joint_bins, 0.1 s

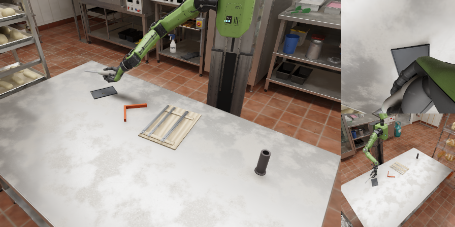R joints -13 55 81 -59 -70, 346 -696 109, 10 -99 -3, 26 6 -96, 21, tips 16 22 124, 24 57 125, 6 59 125, -11 43 56. Torso joints 737. Base. Camera 1529 183 845, -75 -29 -59, -35 94 0

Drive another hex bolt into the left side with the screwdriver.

122 130 129 133 118 16 128 128 128 128 128 128 128 128 128 128 128 128 128 128 128 128
